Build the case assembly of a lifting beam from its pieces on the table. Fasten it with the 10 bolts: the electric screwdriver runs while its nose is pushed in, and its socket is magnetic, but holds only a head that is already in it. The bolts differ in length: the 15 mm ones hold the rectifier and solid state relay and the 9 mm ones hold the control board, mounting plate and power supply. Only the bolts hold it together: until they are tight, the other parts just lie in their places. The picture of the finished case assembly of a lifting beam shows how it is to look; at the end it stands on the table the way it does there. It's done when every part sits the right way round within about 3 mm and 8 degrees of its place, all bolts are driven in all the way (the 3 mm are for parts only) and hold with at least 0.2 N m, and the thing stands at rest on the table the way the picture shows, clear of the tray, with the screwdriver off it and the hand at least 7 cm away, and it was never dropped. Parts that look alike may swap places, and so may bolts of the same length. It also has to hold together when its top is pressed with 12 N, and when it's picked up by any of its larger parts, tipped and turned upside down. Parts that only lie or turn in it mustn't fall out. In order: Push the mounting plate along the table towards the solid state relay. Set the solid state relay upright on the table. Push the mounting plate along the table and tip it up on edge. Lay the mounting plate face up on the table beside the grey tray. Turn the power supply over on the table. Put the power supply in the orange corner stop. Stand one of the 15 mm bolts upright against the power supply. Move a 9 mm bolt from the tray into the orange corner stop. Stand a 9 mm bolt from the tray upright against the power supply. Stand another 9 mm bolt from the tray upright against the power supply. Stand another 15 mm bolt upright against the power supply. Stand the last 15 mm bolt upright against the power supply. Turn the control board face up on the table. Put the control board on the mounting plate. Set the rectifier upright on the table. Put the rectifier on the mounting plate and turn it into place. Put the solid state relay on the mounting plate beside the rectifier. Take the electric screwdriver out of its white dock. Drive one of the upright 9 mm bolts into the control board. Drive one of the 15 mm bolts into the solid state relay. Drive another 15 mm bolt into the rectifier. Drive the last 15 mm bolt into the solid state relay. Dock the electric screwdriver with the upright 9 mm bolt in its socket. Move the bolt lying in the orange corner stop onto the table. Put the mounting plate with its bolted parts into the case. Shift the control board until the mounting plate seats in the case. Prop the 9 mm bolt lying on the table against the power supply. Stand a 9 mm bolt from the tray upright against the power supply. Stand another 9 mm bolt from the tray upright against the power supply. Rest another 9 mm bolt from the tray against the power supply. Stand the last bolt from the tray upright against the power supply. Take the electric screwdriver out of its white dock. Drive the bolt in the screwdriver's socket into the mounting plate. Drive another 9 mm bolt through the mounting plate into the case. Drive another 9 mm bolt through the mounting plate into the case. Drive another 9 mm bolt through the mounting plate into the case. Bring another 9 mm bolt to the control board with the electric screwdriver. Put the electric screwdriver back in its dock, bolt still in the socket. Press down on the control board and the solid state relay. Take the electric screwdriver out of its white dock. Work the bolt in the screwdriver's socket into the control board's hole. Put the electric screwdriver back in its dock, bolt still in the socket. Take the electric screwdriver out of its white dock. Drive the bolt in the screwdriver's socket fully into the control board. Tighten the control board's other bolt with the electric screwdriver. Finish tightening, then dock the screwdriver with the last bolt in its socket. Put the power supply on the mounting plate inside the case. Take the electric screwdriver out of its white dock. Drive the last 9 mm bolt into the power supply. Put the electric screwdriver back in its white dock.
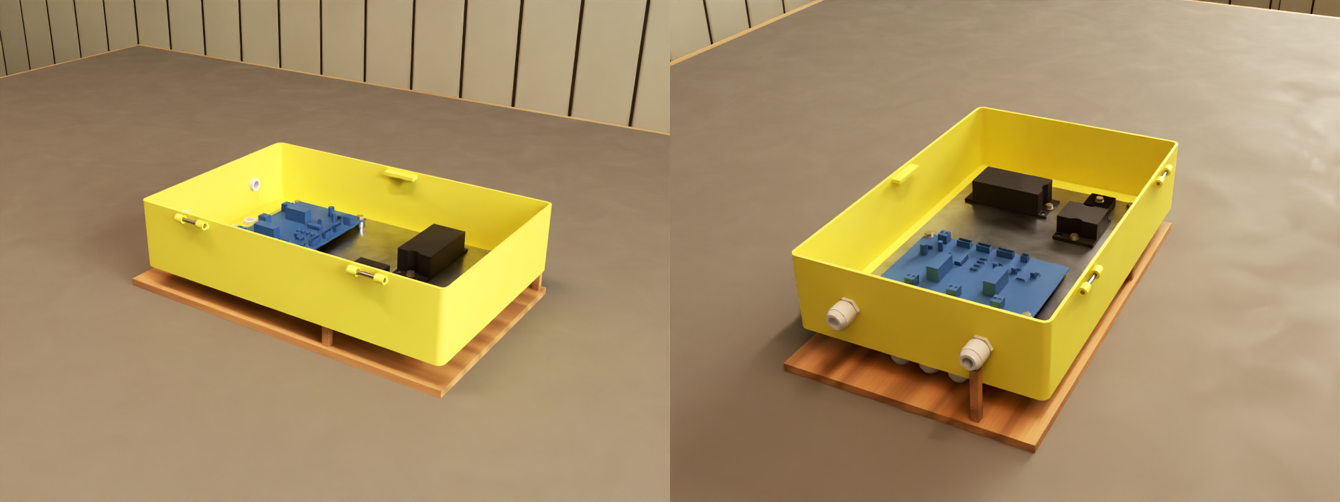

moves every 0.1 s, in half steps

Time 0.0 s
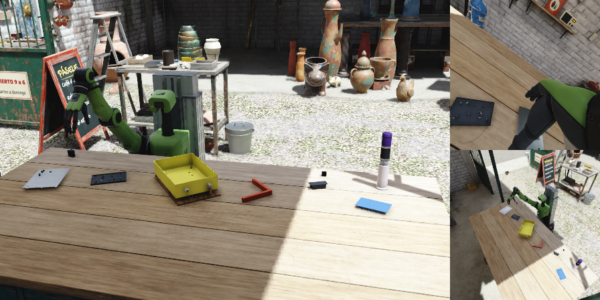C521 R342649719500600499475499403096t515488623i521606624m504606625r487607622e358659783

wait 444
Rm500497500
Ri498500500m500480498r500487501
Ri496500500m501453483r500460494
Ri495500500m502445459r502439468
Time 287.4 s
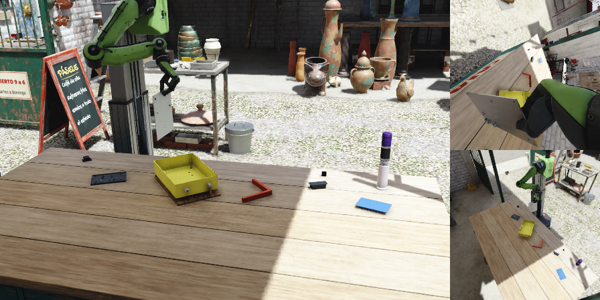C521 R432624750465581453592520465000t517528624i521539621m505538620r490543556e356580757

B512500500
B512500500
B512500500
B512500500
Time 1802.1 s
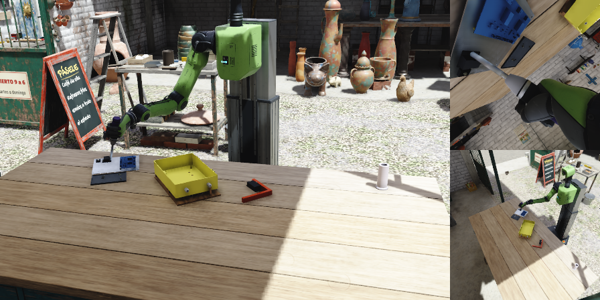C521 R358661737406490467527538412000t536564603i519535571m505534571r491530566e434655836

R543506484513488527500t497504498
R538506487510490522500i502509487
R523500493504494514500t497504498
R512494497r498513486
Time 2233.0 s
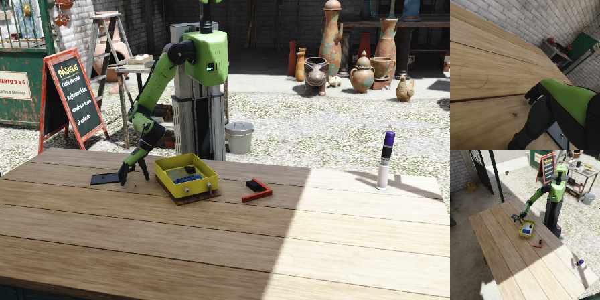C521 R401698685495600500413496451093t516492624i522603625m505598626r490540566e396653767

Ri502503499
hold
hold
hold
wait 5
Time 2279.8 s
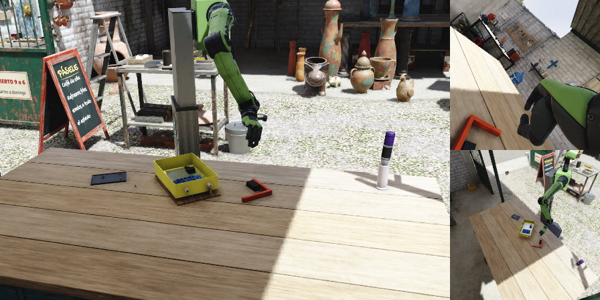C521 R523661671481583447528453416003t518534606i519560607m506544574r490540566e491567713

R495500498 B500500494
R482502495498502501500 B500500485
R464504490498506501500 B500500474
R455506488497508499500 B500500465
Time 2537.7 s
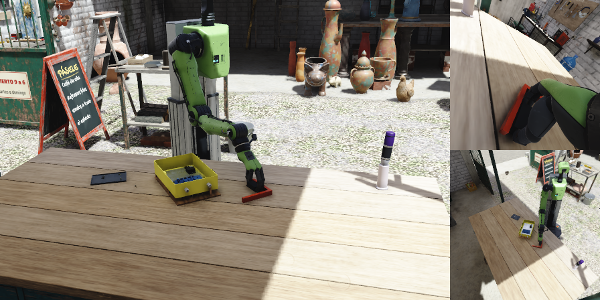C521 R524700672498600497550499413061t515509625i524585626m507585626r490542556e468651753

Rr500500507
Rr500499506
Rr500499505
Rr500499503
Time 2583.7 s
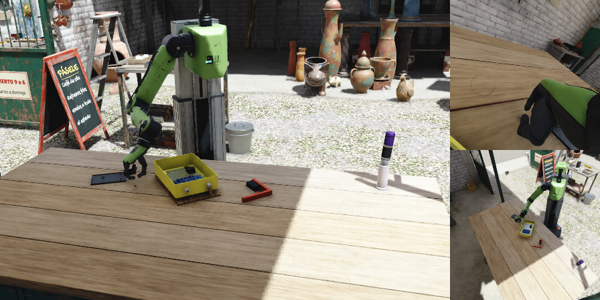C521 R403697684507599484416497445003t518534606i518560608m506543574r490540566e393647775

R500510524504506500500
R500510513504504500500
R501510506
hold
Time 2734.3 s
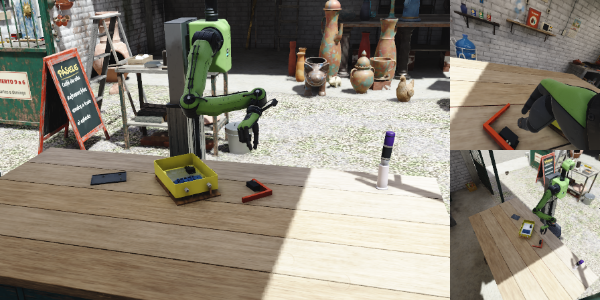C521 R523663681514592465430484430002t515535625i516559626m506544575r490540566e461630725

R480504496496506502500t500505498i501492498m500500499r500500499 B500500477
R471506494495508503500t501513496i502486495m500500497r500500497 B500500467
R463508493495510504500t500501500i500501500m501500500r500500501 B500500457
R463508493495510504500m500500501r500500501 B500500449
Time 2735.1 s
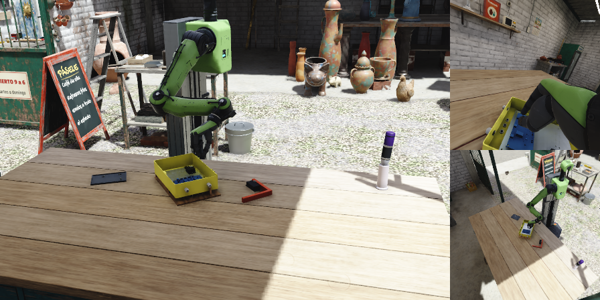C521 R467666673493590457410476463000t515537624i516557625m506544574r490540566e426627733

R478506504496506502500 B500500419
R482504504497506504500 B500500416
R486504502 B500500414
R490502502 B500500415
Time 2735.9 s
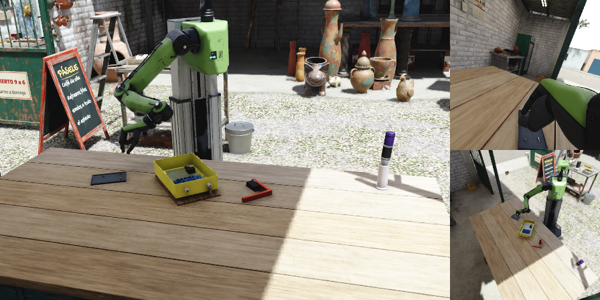C521 R391667694471589465404474512000t515537624i516557625m506544574r490540566e383626765

R515494490501496497500 B500500435
R518492487500494496500 B500500443
R522490485500494496500 B500500451
R525490482502492495500 B500500461
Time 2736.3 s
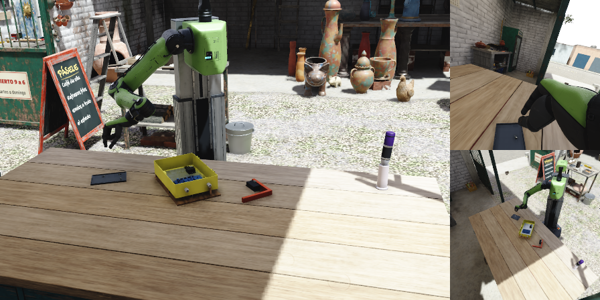C521 R371666707469590469406476525000t515537624i516557625m506544574r490540566e374627780

R526490479502490495500 B500500470
R526490476499490494500 B500500480
R528490476499490494500
R528490476501490493500
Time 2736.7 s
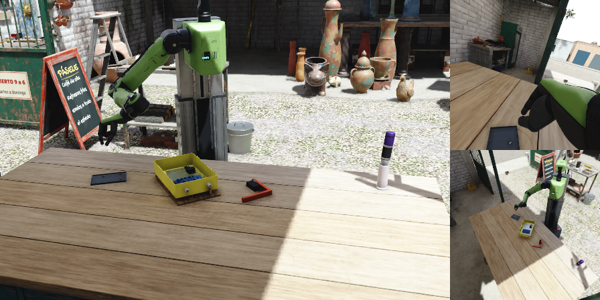C521 R369664709474592470405481524000t515537624i516557625m506544574r490540566e373629784

R526492479501490493500
R517496485
R508498494499496498500
R504500498
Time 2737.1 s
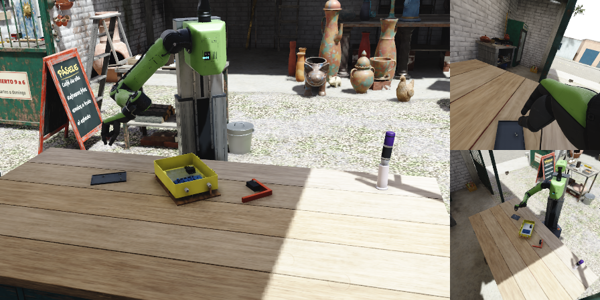C521 R373663705478593469403484519000t515537624i516557625m506544574r490540566e375630782

R502500499
hold
R500500500
hold
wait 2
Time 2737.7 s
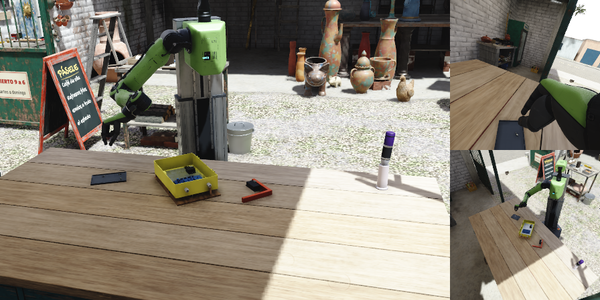C521 R373663705478592469403484519000t515537624i516557625m506544574r490540566e375630782

hold
R502500499502498499500
R505506496506494499500
R507512492513488498500
R512518488519482498500
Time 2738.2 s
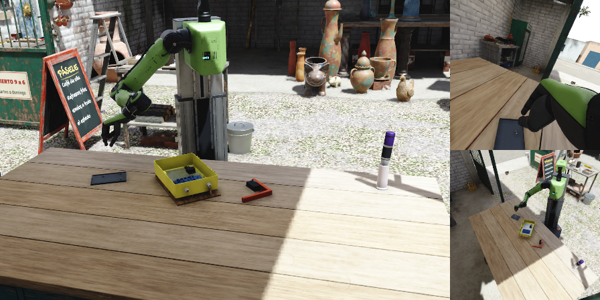C521 R374664705480594472402483514000t515537624i516557625m506544574r490540566e376631781

R516524486522476496500
R519532489524474495500
R522538490524472495500
R523548492523470493500
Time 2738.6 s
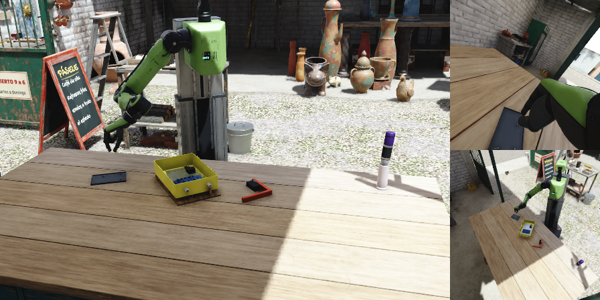C521 R377670703486598484401485496000t515537624i516557625m506544574r490540566e380634780

R523558493521470492500
R521570497518474491500
R517576499515478490500
R512570501509484491500
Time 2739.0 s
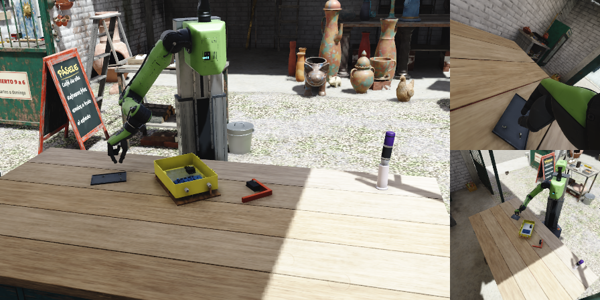C521 R382685702494600498404493473000t515537624i516557625m506544574r490540566e385639782

R510560502506488493500
R505546502502494495500
R503536501500496496500
R502526499500498496500
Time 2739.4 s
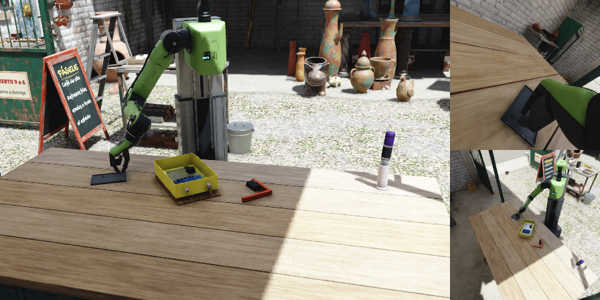C521 R384695703498600500406498467000t515537624i516557625m506544574r490540566e388642783

R502518499
hold
hold
hold
R500500500
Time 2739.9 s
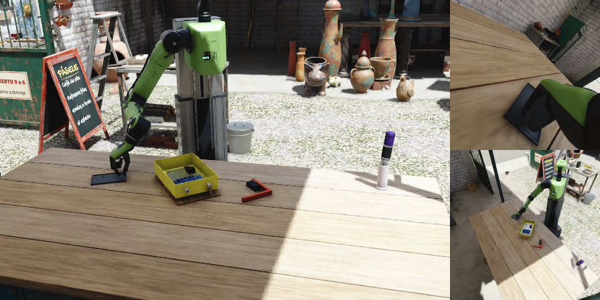C521 R384697703500600500406500467000t515537624i516557625m506544574r490540566e389643783

hold
Rt500504500i500496500
hold
Rt500505500i500496500
Ri500496500
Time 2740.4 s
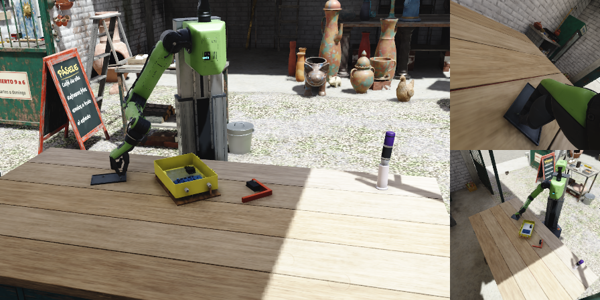C521 R384697703500600500406500467000t515541624i516554626m506544574r490540566e389643783

Rt500504499i501495499m500500499r500500499
Rt501509497i502490496m500500497r500500497
Rt501511496i502488496
Rm500500497r500500497
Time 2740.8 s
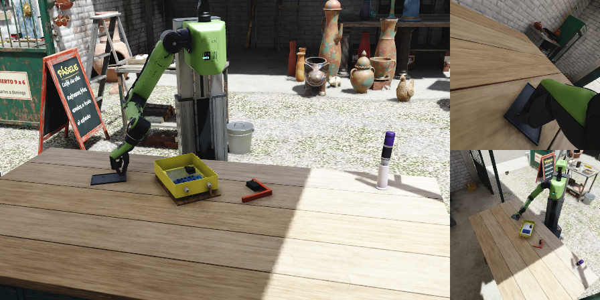C521 R384697703500600500406500467000t515542624i517552626m506544572r490540563e389643783

Rm500500497r500500497
Rt501511497m500500497r500500497
Rm500500497r500500497
Rt501511497m500500497r500501497
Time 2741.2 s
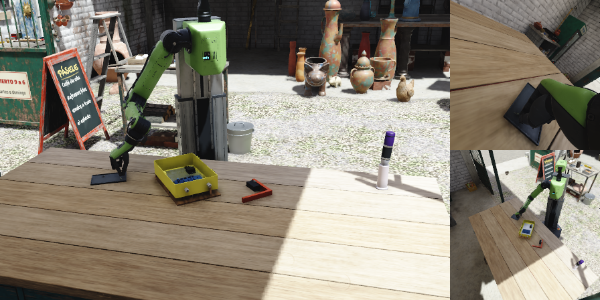C521 R384697703500600500406500467000t514541625i517551625m506544568r490540560e389643783

Rt501510497i501492497m500500497
Rt501509497r500501499
Rt501510497r500501500
Rt502511496i502489496r500501499
Rt502512496m500501499
Rm500501498r500501498
Rt501511496
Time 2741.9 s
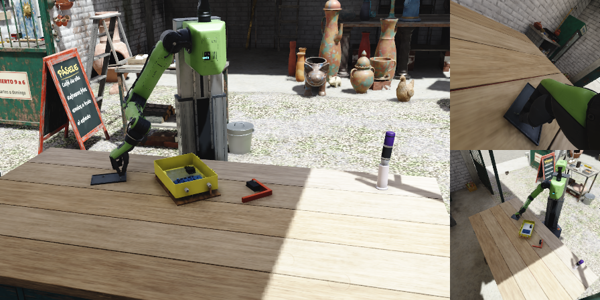C521 R384697703500600500406500467000t515542625i517552626m506545564r490543557e389643783

hold
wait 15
R499500494
R499500485500498500500
R501502479499496498500
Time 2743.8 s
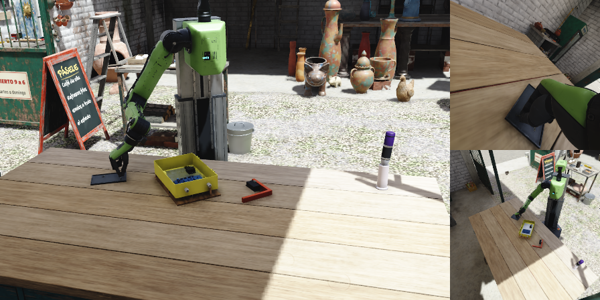C521 R384698701500600500406500466000t514542624i517552626m506545563r490543556e389643782

R500506478499494498500
R499508485
R499508494
R500508500502500499500
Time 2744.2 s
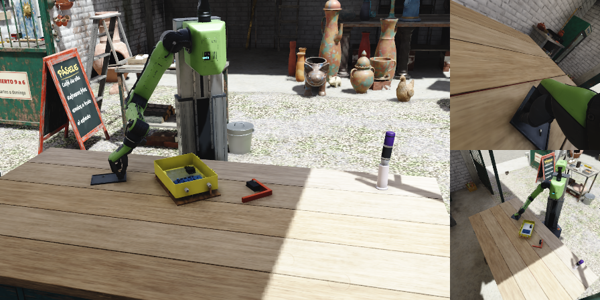C521 R384699698501600500407501464000t514542624i517552626m506545563r490543556e391643780

R500508500
hold
hold
R501500502
hold
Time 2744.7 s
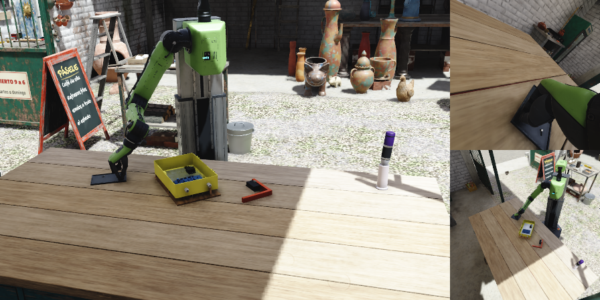C521 R384700698501600501407502464000t514542624i517552626m506545563r490543556e391643780

hold
hold
hold
R499502503
R498502505498498501500
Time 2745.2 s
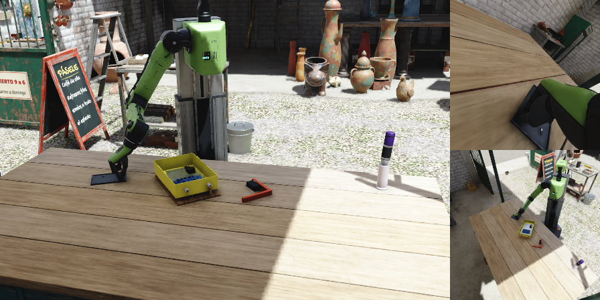C521 R384700698501600501407501464000t514544624i517551625m506545563r490543556e391643780

R499502507499492503500t502509497i502489496
R499500507499484503500t502508497i501491497
R499500507500482504500t502509497i501490496
R499500507500480504500
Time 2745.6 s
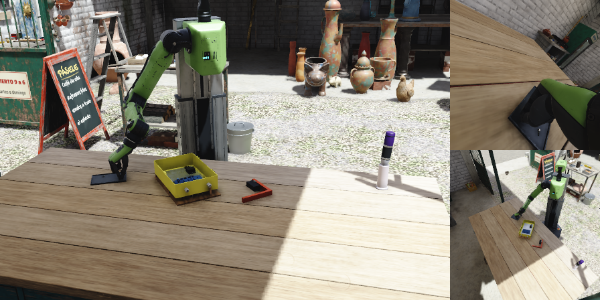C521 R383700700499600500411499454000t514543624i517550625m506545563r490543556e389643784

R498500510498472505500t502508497i502491497
R497500512497466508500t502510496i502490496
R495502513497464508500
R494502512497464508500t502509497i501491496
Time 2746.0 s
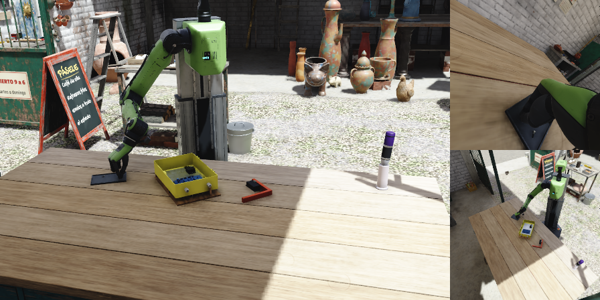C521 R382700702494600497425494435000t514544624i517550625m506545563r490543556e383640790

R494502512497462508500t502510497i501490496
R494500510496466506500
R496500506497480504500m500500499
R501496502
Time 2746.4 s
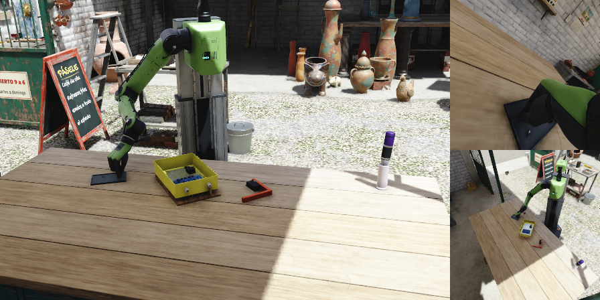C521 R381700704490599494439489422000t514544624i517551625m506545563r490543556e377636795

R504486498498500501500
R502480499
R500486500
hold
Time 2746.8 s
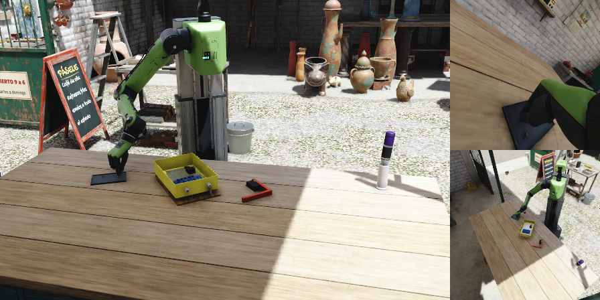C521 R381697704490599493439488422000t514544624i517550625m506545563r490543556e376635795

R500500500500500500500
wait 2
R501500502
R493498514
R486496527498498501500
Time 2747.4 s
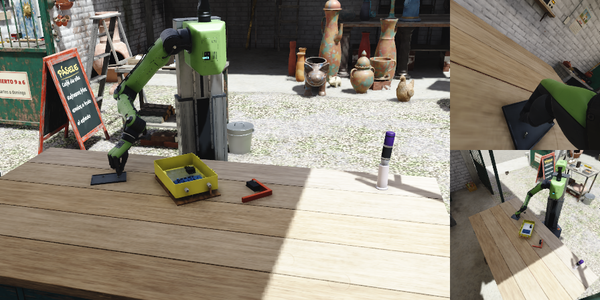C521 R381697705489599493439488422000t514544624i517550625m506545563r490543556e375634796

R487496524
hold
hold
hold
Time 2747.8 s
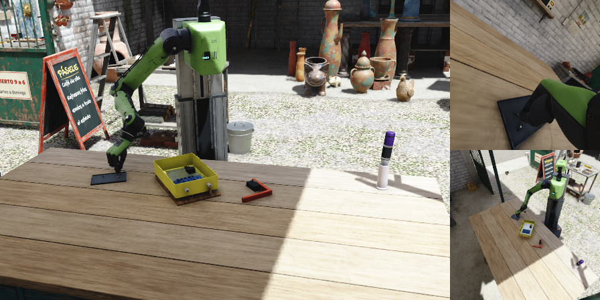C521 R379697708489599492440487421000t514544624i517550625m506545563r490543556e372631798

hold
hold
hold
hold
hold
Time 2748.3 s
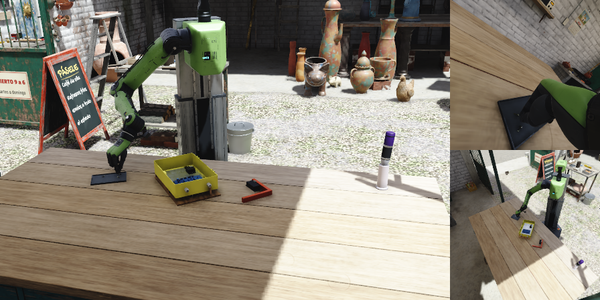C521 R379697708489599492440487421000t514544624i517550625m506545563r490543556e372631798

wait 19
R500498500
R500494500
R501492502498500501500
R501488502
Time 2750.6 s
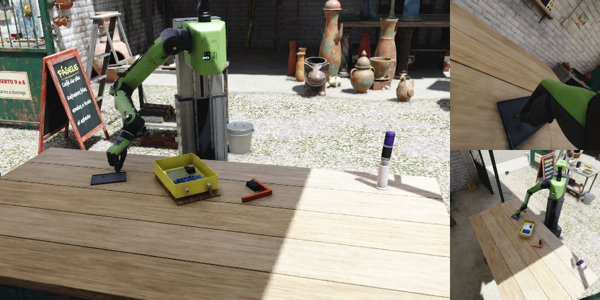C521 R379696708489599491440486421000t514544624i517550625m506545563r490543556e371630798

R501490502
R500494500
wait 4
Rt502508498i501493498
Rt501495501i499509502m500500502
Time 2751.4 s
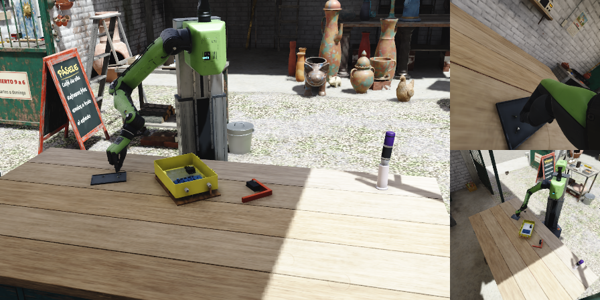C521 R379695708488599491440486422000t514544624i517551626m506545563r490543556e370629798

Rt500476503i497531503m500499505r500499503
Rt499456501i497544500m500500507r500499505
Rt501454499i498541497m500500506r500500507
Rt502467496i501523496m500500503r500499506
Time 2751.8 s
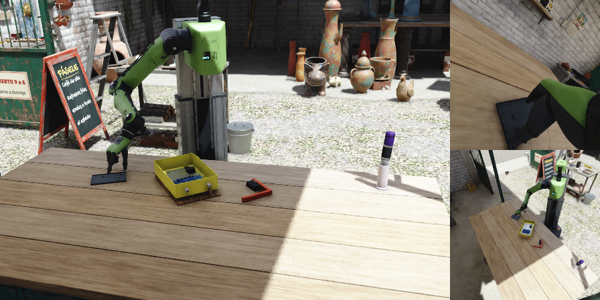C521 R379695708489599491440486422057t514499626i513597626m506544570r490542562e370629798

Rt502482496i502513497m500499505r500499505
Rr500498503
hold
hold
hold
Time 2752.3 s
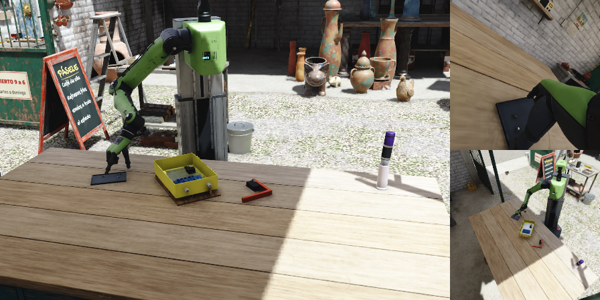C521 R379695708489599491440486422072t515488623i515606624m506543574r490540566e370629798

R500498500
R500488500
R500472500e500472500
R500456500e503454501
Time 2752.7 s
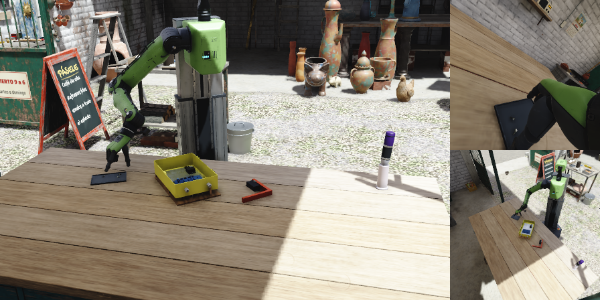C521 R379692708488599490440485422072t515487623i515606624m506543574r490540566e370627798

R500444500e505440502
R500442500e505438502
R500444500e505440502
R500454500e508448503
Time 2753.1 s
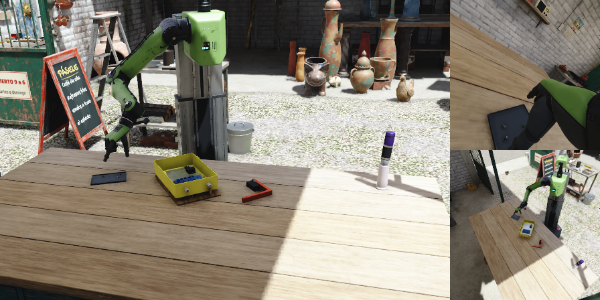C521 R379679708488599490440484422072t515487623i515606624m506543574r490540566e369616797

R500468500e510462502
hold
hold
hold
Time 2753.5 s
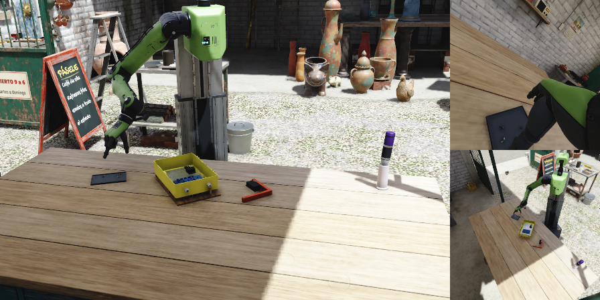C521 R379677708489599491440486422072t515487623i515606624m506543574r490540566e370612798

hold
R500498500
R500498500
R500494500500500500500t500512502i500495502
R499482498499500503500t500516501i500488502
